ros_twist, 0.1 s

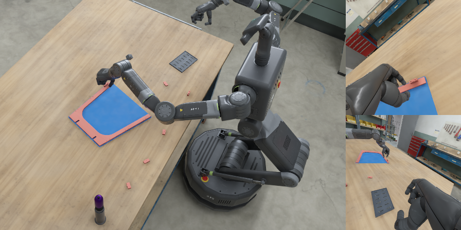R 449 -282 193, -10 37 -93, 86 49 10, 28, tips 16 17 107, 16 77 107, 6 43 74, -10 41 66, -21 39 59. L 724 252 58, -3 -3 -100, -100 1 3, 9, tips 15 -30 124, 16 -64 126, 6 -44 74, -10 -40 66, -21 -39 59. Base. Camera 12 1375 1631, 17 -57 -80, -89 -43 12

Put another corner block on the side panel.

right_twist: {linear: {x: -0.002, y: -0.002, z: -0.003}, angular: {x: 0.20, y: -0.30, z: 0.59}}
right_gripper: {position: 0.028}
right_thumb: {thumb_x: 0.000, thumb_y: 0.000, thumb_z: 0.000}
right_index: {index_x: 0.000, index_y: 0.000, index_z: 0.000}
right_middle: {middle_x: 0.000, middle_y: 0.000, middle_z: 0.000}
right_ring: {ring_x: 0.000, ring_y: 0.000, ring_z: 0.000}
right_little: {little_x: 0.000, little_y: 0.000, little_z: 0.000}
left_twist: {linear: {x: -0.162, y: 0.179, z: 0.032}, angular: {x: -0.20, y: 0.34, z: 0.92}}
left_gripper: {position: 0.009}
left_thumb: {thumb_x: 0.000, thumb_y: 0.000, thumb_z: 0.000}
left_index: {index_x: 0.000, index_y: 0.000, index_z: 0.000}
left_middle: {middle_x: 0.000, middle_y: 0.000, middle_z: 0.000}
left_ring: {ring_x: 0.000, ring_y: 0.000, ring_z: 0.000}
left_little: {little_x: 0.000, little_y: 0.000, little_z: 0.000}
cmd_vel: {linear: {x: 0.000, y: 0.000}, angular: {z: 0.00}}
